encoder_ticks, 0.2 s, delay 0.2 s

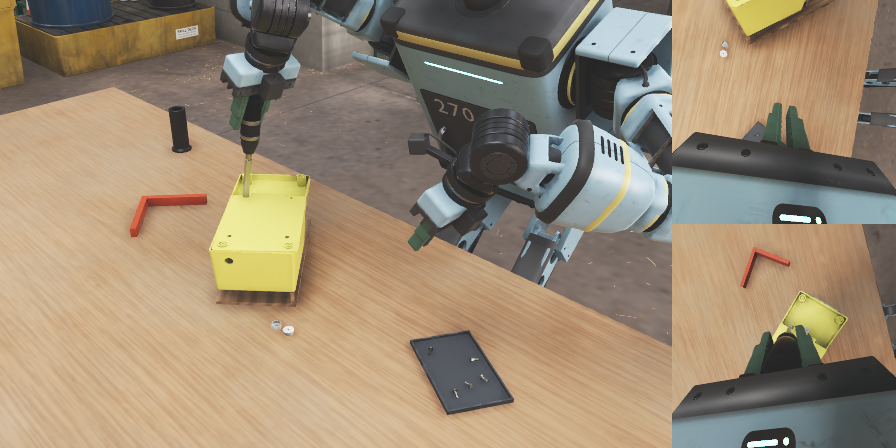R joints 153 17 -111 84 -74 105 -26, 545 -163 257, 3 -43 -90, -99 8 -7, 32. L joints 100 51 -56 108 -80 85 -36, 500 177 154, 0 -51 -86, -100 0 0, 8. Torso joints 333. Base. Camera 1160 668 656, -61 -61 -51, -71 70 0
3790,2247,786,3003,1211,3240,1749,32,3185,2626,1411,3276,1137,3010,1635,8,333,0,0,2048

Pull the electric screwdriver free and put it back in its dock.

3796,2290,809,3092,1151,3198,1612,0,3186,2626,1411,3277,1136,3010,1635,9,333,0,0,2048
